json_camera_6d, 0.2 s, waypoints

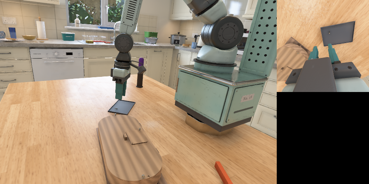R -79 12 742, -11 93 36, 23 -33 91, 36. Camera 370, 7 -94 -35
{"arm": {"position": [-0.079, 0.012, 0.742], "rotation": [-0.967, -0.182, 0.177, 0.230, -0.332, 0.915], "gripper": 0.036}}

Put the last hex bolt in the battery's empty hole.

{"arm": {"position": [-0.094, 0.015, 0.775], "rotation": [-0.950, -0.178, 0.255, 0.300, -0.311, 0.902], "gripper": 0.036}}
